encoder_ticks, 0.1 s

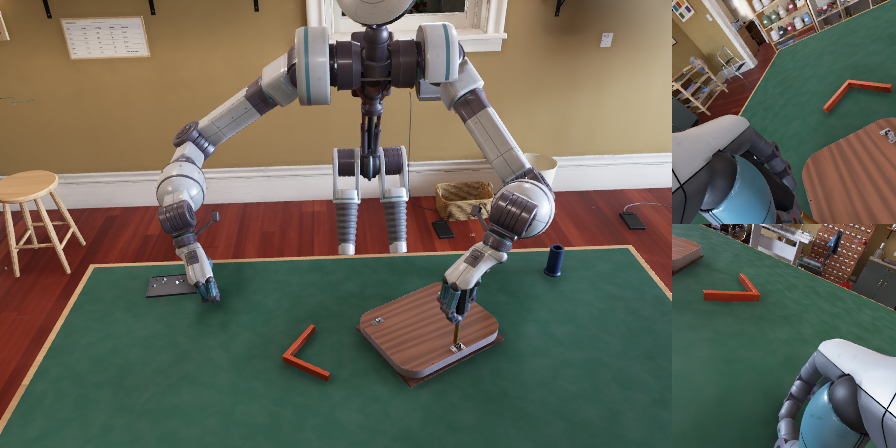R joints 4 55 11 107 70 -54 -4, 540 -487 772, -7 22 -97, 98 19 -3, 0, tips 24 49 133, 28 64 135, 9 55 83. L joints 68 28 -30 89 60 -81 -23, 809 140 931, 0 0 -100, -59 81 0, 22, tips 25 -37 153, 34 -79 154, 9 -79 155. Torso joints 475. Base. Camera 1793 -144 1795, -85 0 -53, 2 100 -3
2093,2673,2174,3265,2850,1429,2003,0,24,49,133,28,64,135,9,55,83,2818,2367,1703,3058,2732,1129,1782,22,25,-37,153,34,-79,154,9,-79,155,475,0,0,2048

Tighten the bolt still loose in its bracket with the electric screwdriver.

2092,2673,2174,3265,2850,1430,2002,0,24,51,132,28,62,134,9,55,83,2806,2369,1702,3066,2728,1136,1784,7,25,-63,144,32,-67,151,8,-66,149,475,0,0,2048
